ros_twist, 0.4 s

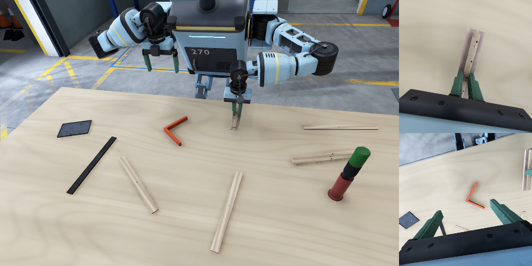R 408 -136 281, 0 0 -100, 0 100 0, 110. L 396 175 71, 1 0 -100, 0 -100 0, 13. Base. Camera 1218 250 767, -68 -21 -70, -23 97 -7

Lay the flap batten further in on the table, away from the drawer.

right_twist: {linear: {x: 0.000, y: 0.000, z: 0.000}, angular: {x: 0.00, y: 0.00, z: 0.00}}
right_gripper: {position: 0.110}
left_twist: {linear: {x: 0.000, y: 0.000, z: 0.000}, angular: {x: 0.00, y: 0.00, z: 0.00}}
left_gripper: {position: 0.000}
cmd_vel: {linear: {x: 0.263, y: -0.052}, angular: {z: 0.005}}
